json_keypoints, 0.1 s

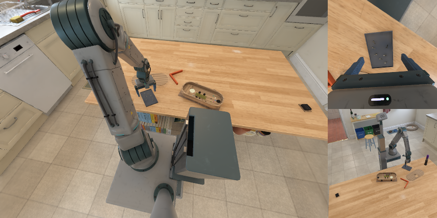R 144 -402 71, 0 0 -100, 83 56 0, 110. Base. Head -80 58. Camera -64 82 667, 9 -52 -85, -99 -17 0
{"arm": {"points": [143.8, -402.3, 190.9, 89.7, -438.5, 71.0, 197.3, -366.3, 70.8]}, "base": [0.0, 0.0, 0.000], "head": [-1.397, 1.014]}

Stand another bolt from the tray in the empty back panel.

{"arm": {"points": [139.3, -406.2, 187.8, 85.4, -443.3, 68.1, 192.1, -369.9, 67.4]}, "head": [-1.395, 1.014]}
